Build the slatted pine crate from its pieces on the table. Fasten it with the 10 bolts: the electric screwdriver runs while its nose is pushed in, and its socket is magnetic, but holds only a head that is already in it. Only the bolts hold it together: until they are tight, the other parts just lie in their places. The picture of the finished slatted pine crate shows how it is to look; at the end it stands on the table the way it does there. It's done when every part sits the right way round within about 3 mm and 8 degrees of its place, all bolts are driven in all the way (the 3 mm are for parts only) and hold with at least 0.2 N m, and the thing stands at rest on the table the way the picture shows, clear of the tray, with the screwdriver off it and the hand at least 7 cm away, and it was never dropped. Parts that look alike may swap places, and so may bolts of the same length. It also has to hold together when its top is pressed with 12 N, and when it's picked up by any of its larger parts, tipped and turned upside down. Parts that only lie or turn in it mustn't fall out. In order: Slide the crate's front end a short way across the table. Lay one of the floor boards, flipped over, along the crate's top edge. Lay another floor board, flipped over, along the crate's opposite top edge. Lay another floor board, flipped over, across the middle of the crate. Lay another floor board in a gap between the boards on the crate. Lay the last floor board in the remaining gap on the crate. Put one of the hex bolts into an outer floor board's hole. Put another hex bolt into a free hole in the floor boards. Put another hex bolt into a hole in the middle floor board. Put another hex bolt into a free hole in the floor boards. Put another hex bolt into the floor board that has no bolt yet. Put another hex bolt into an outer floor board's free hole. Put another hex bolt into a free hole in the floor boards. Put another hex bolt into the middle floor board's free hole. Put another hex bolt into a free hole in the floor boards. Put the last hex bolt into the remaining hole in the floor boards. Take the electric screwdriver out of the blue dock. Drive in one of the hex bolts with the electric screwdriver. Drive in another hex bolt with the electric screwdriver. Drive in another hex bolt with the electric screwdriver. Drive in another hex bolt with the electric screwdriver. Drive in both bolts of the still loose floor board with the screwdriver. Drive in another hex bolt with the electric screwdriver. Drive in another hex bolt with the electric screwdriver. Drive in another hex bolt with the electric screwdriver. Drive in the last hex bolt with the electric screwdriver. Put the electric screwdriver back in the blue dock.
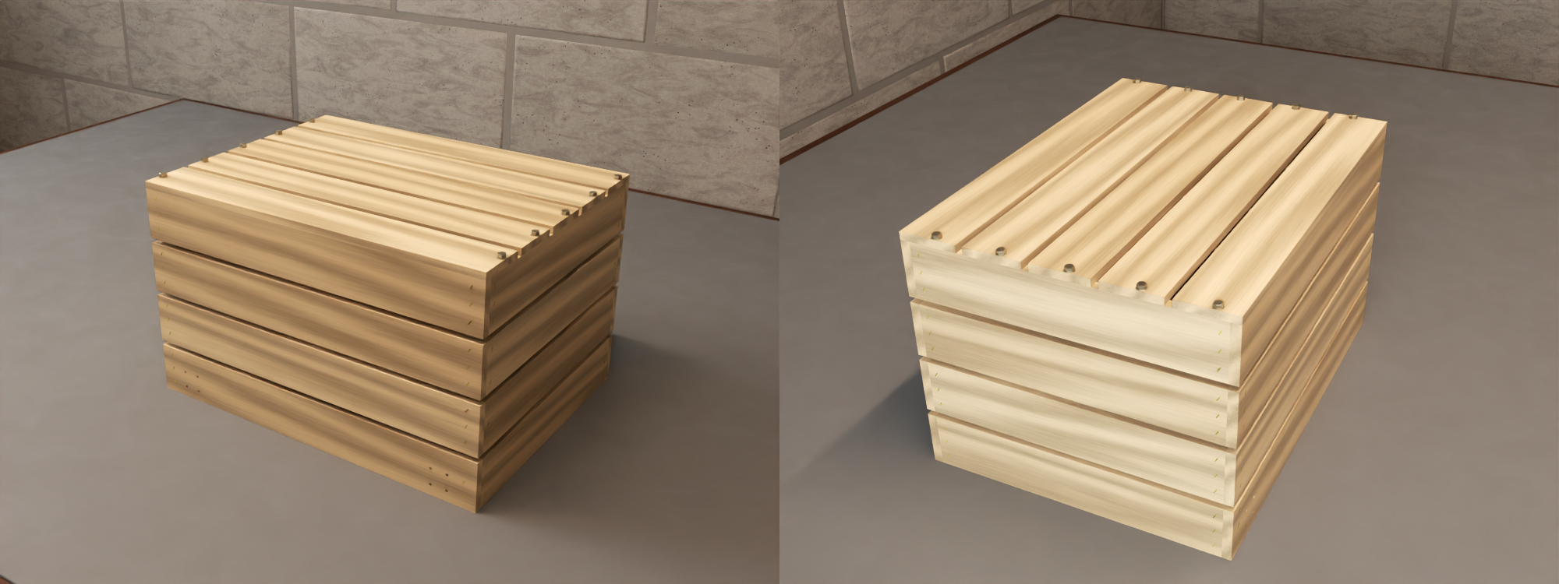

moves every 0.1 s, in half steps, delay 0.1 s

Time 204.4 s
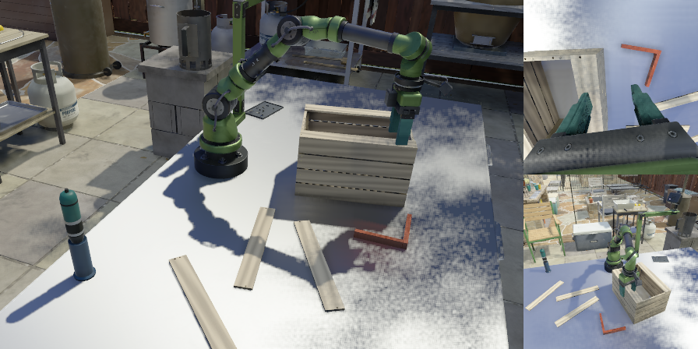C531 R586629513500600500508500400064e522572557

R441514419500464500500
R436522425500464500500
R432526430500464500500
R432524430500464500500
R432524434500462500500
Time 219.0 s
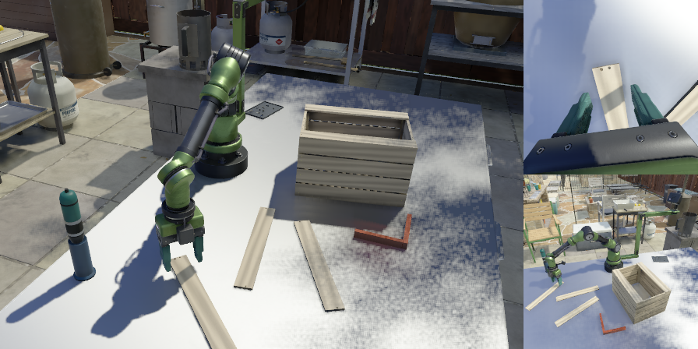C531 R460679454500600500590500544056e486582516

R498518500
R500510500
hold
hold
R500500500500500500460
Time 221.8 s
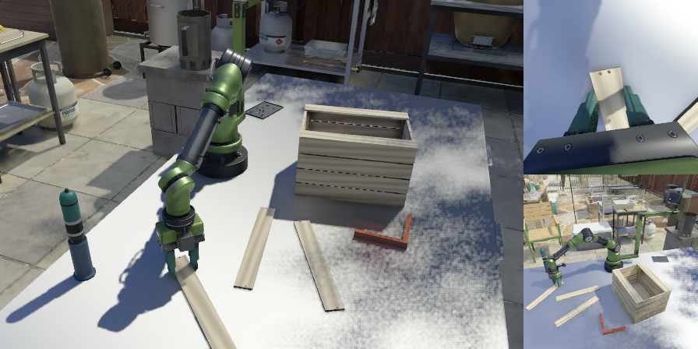C531 R460683454500600499590500544041e486583515

R500490500
R500486500
R502480500
R502474498
R502466498
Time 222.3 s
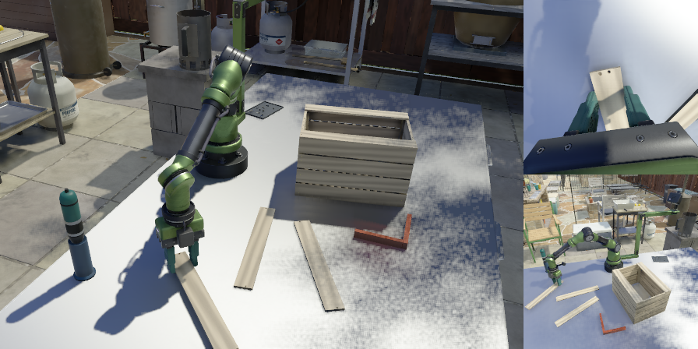C531 R460679454500600499590500544041e486581516

R504466498
R508474498
R520480499
R536474502
R558468503
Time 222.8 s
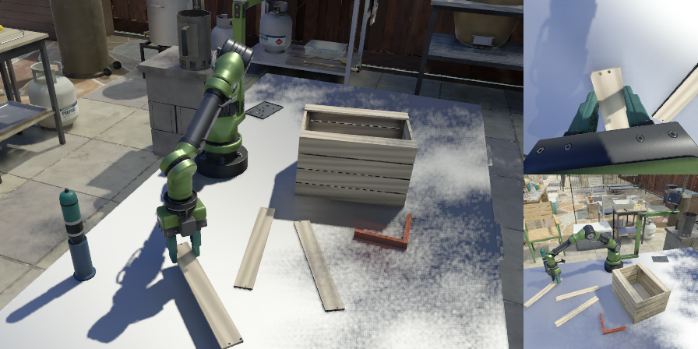C531 R465670454500600499590500544041e488578520

R576468504
R588468505
R593466507
R595464511
R595464517e540488532
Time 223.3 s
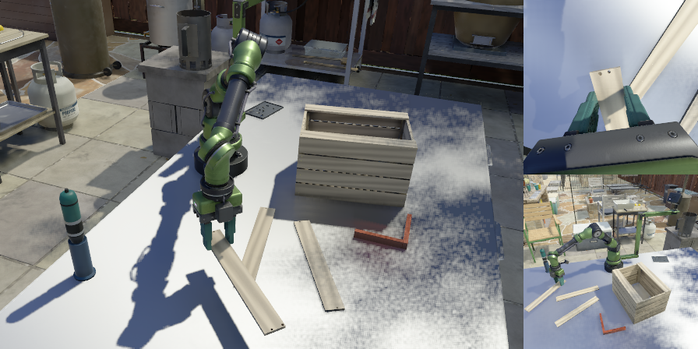C531 R486662456500600499590501544041e498573528

R593466521
R592466525
R592464531
R592460535502498500500
R592460539
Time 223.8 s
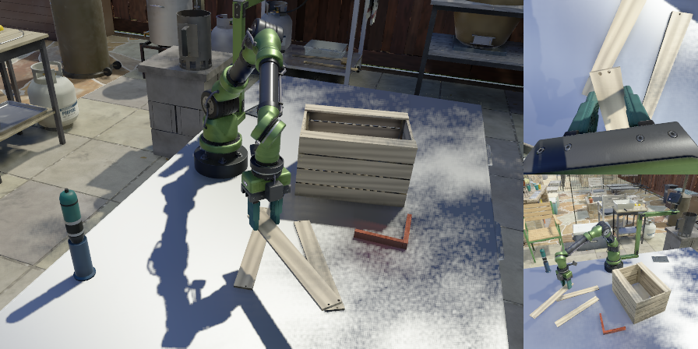C531 R513651464500600499589501545041e506570538

R591462545
R589464549
R587462549
R585464549
R583466555
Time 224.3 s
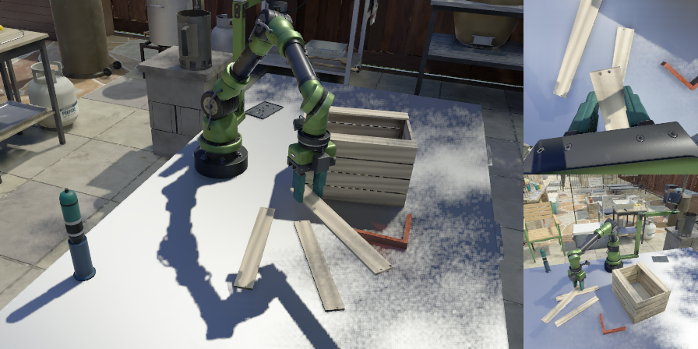C531 R535642476500600499589500545041e510566549

R581466558
R575466558
R570468562500498498500
R566468568
R562468575
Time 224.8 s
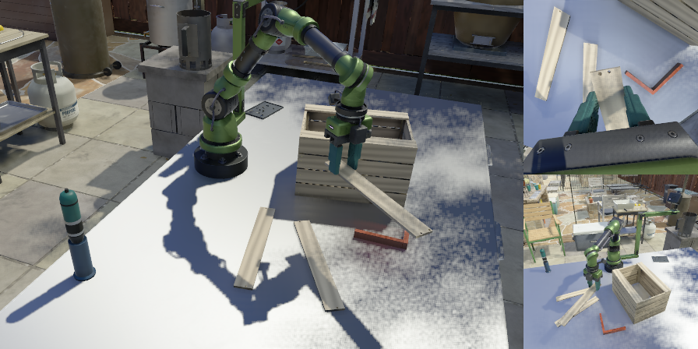C531 R557632495501600499589500546041e512564558

R558470579
R557476583
R555482587e506496540
R551490589
R545496592
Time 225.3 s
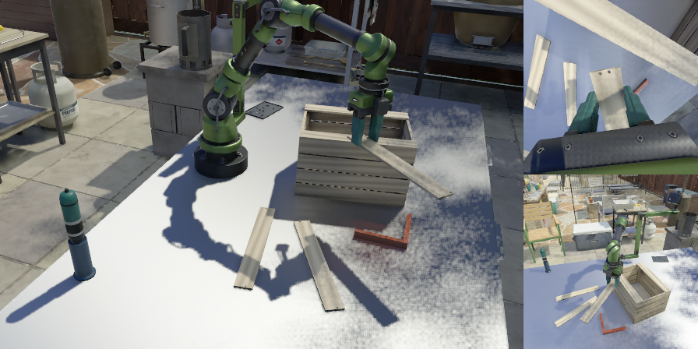C531 R570626516501600499589500546041e512562569

R541500594
R535502598
R532502600502498500500
R530502603
R524502603
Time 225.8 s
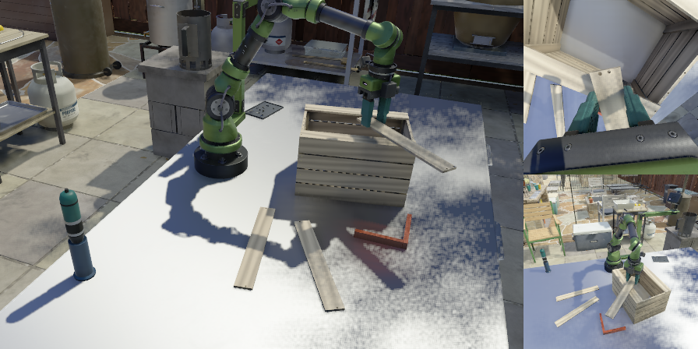C531 R580627545500600500589500546041e510561578

R520500601
R514498601
R508500600500500502500
R502502600
R496504602
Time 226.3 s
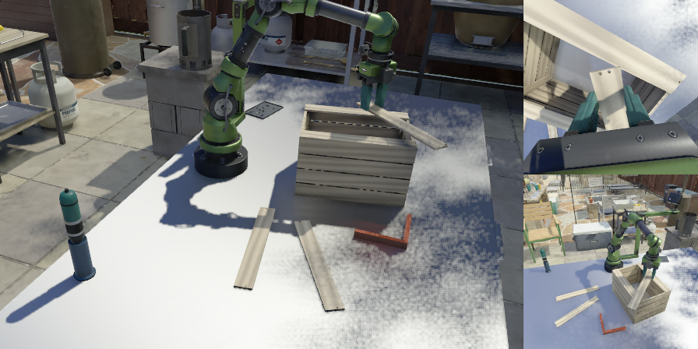C531 R583627570500600500589500546041e507560585

R493506593
R494512572500498500500
R497520550
R498528530
R499528516
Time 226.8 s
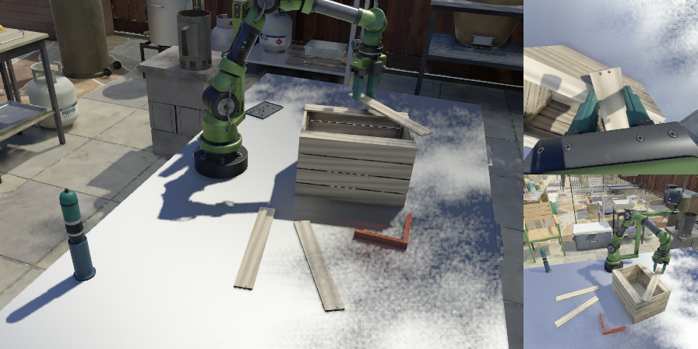C531 R581631591499600500588501547041e505560590

R498522506
R498516502
R500510500
R500506500e500502508
hold
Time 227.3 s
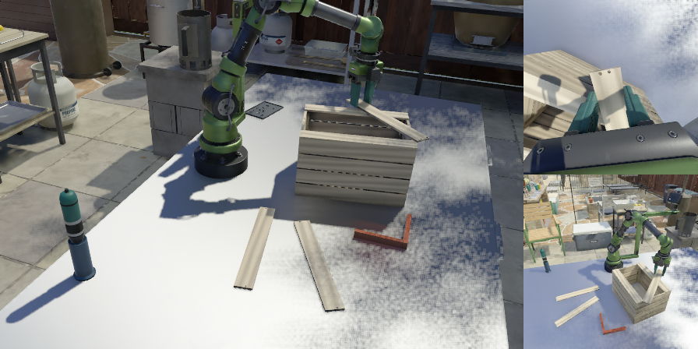C531 R581635591500600499588500547041e505560591

hold
hold
R500500500502500500500
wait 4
R500500500500500500521
hold
hold
R500500500
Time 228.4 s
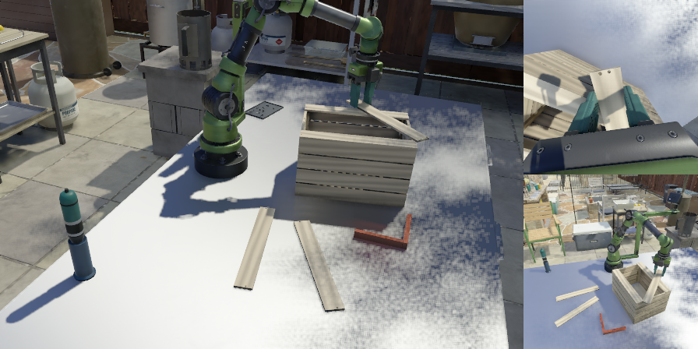C531 R581635591500600499588500547042e505560591

hold
hold
hold
R500502500496500498500
R500502502490500495500
R500500502477500489500e482492499
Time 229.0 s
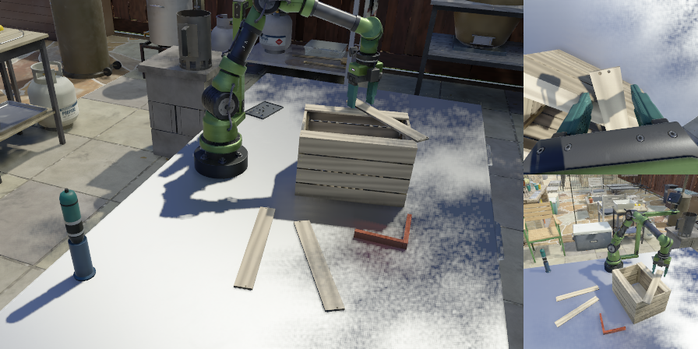C531 R581636592502600496588500547062e504560592

R498498502467500484500
R498498502457500478500e474490501
R498498504451500475500e480492501
R498498502448500473500e488498509
R496500504446500473500e499504516
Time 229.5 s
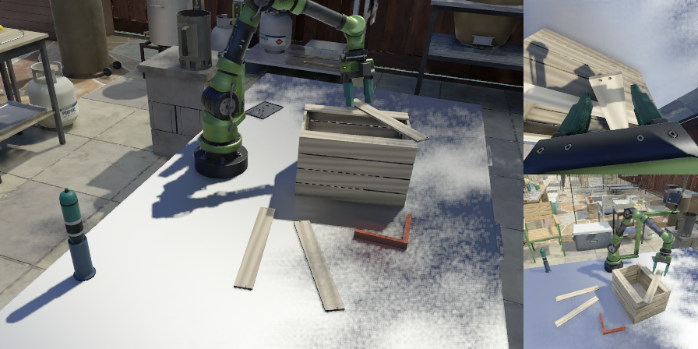C531 R580635592522588458588500547062e499558593

R498500504446500473500e511508521
R500498502446500471500e522514527
R500498502446500471500e530522532
R498498504446500473500e538528536
R498498504446500473500e544536540
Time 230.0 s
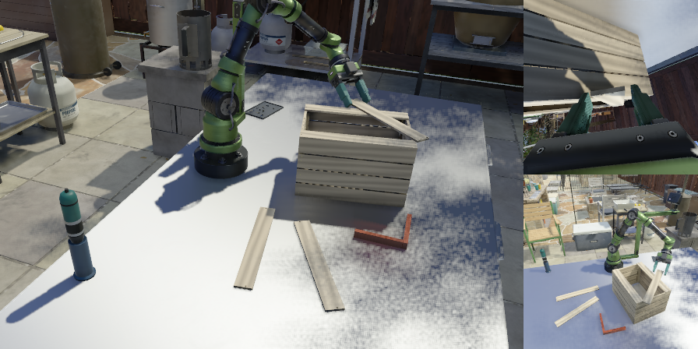C531 R580635593540554426588500547062e504562600

R498500502446500473500e548544541
R500500504451500475500e546546541
R500500504457500478500e540546538
R500500504469500484500
R502500502479500489500e517524519
